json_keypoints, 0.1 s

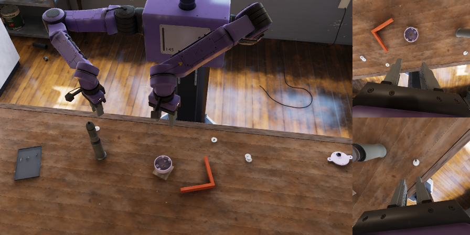R 381 -324 893, 1 0 -100, -63 -78 -1, 24. L 493 -22 1027, -1 0 -100, -33 -94 0, 46. Base. Camera 1180 112 1923, -61 -9 -79, -14 99 0
{"right": {"points": [380.2, -324.2, 1012.5, 394.8, -306.8, 892.6, 367.0, -341.1, 892.4]}, "left": {"points": [494.0, -22.2, 1146.5, 482.1, -52.9, 1026.5, 504.0, 9.2, 1026.5]}, "base": [0.0, 0.0, 0.000]}

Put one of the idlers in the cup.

{"right": {"points": [373.4, -332.4, 1012.3, 388.3, -315.3, 892.4, 359.8, -349.0, 892.2]}, "left": {"points": [493.4, -32.5, 1146.4, 480.9, -63.1, 1026.4, 504.1, -1.4, 1026.4]}}
